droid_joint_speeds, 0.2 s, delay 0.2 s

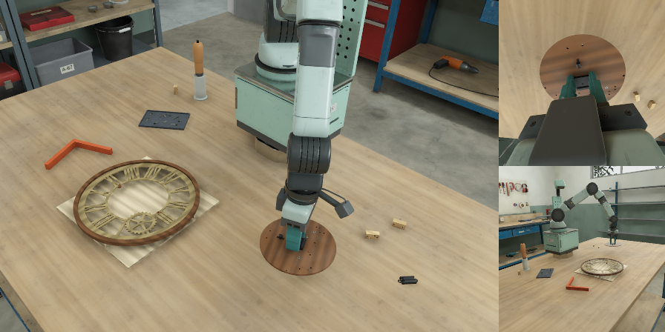R joints -49 51 -5 100 5 30 109, 351 323 96, 1 -1 -100, -92 -39 -1, 28. Camera 889 698 791, -57 -54 -62, -70 71 2

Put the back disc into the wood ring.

[0.52, -0.16, 0.16, 0.29, -0.26, -0.13, -0.80, 1.00]
